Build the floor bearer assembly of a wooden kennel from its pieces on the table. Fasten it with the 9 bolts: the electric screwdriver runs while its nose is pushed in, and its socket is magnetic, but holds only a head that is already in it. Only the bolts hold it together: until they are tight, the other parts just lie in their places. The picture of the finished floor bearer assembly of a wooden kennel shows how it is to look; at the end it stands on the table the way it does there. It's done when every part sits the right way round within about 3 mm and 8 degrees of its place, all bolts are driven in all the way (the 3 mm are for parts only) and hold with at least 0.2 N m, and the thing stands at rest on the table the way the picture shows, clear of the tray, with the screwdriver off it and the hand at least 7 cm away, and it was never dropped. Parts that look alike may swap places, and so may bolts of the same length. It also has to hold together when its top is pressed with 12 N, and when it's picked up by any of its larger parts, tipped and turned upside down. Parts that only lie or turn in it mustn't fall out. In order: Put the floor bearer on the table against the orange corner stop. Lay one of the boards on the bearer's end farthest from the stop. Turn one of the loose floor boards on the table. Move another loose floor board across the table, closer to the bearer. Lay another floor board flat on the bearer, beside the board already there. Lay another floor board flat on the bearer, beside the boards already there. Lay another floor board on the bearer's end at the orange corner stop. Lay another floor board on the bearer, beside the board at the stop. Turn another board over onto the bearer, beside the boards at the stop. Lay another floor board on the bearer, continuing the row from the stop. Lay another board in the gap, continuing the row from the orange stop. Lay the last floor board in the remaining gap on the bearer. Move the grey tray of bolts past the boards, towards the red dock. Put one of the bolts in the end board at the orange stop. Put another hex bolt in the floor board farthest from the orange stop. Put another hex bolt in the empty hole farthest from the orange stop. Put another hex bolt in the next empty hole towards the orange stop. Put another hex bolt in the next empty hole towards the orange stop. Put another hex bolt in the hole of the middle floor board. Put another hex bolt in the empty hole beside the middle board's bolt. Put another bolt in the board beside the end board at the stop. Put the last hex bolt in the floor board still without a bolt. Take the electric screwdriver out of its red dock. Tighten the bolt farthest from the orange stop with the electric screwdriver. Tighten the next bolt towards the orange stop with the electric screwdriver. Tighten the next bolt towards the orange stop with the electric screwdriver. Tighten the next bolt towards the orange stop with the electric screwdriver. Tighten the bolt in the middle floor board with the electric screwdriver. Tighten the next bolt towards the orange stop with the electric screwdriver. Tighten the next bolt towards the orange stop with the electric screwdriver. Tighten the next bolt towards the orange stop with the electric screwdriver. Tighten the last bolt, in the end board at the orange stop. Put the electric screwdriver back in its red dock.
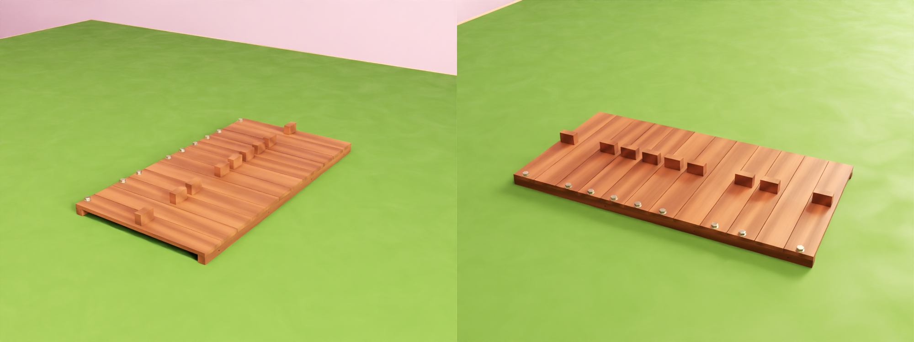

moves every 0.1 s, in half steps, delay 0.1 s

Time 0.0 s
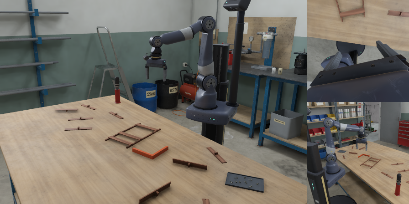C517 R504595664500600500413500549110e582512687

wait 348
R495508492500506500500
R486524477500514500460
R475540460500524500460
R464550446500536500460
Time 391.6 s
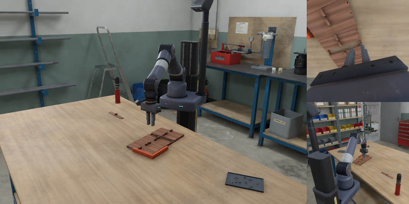C517 R493648612500600500423500564021e519550685

R441498580500504500500
R439496584500506500500
R441496586502506500500
R445500584502506500500
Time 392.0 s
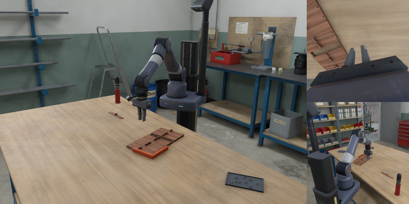C517 R480647630500600500426500567021e513542694

R447504584500506500500
R449502581500506500500
R447498582500506500500
R443494584500506500500
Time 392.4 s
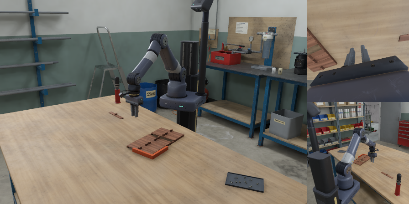C517 R469648648500600500429500570021e507537703

R443492584502506500500
R443494584502506502500
R445496582500506502500
R449498579500504500500
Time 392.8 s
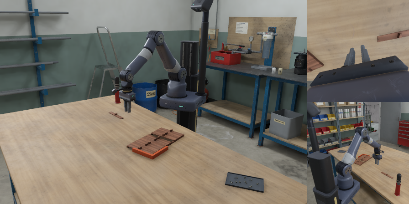C517 R456647666500600500432500573021e502534713

R449500577500504500500
R447504576502506500500
R445508576
R447516576500504500500
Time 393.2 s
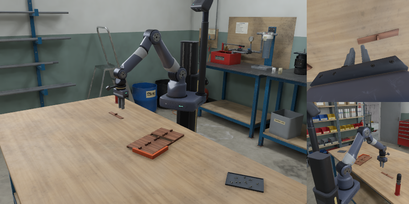C517 R445648683500600500435500576021e496534720

R460524563
R475532544500502502500
R487532521
R494526506
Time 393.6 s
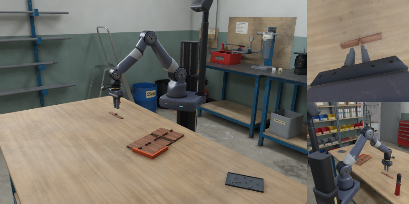C517 R437654695500600499436501577021e490537724

R498512500
hold
hold
hold
hold
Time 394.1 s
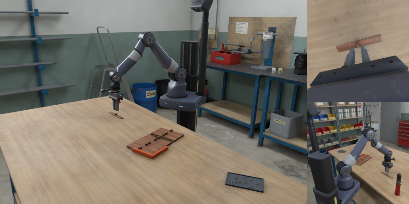C517 R436656695500600500436500577021e489538723

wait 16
R502504500
R500512502500502500500
R500518502
R498518500
